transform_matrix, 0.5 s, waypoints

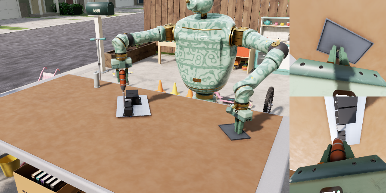R 597 -269 190, 1 2 -100, -71 71 0, 35. L 536 377 15, -1 0 -100, -59 -81 0, 11. Base. Camera 1736 634 662, -77 -51 -37, -54 84 -3
right matrix: -0.706 -0.708 0.009 0.597 -0.708 0.706 0.016 -0.269 -0.018 0.005 -1.000 0.190; gripper: 0.035
left matrix: 0.811 -0.585 -0.006 0.536 -0.585 -0.811 0.000 0.377 -0.005 0.004 -1.000 0.015; gripper: 0.011
base: 0.000 0.000 0.000

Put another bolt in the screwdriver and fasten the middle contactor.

right matrix: -0.706 -0.708 0.010 0.599 -0.708 0.706 0.015 -0.271 -0.018 0.003 -1.000 0.233; gripper: 0.000
left matrix: 0.810 -0.586 -0.005 0.543 -0.586 -0.810 0.001 0.382 -0.004 0.002 -1.000 0.015; gripper: 0.006
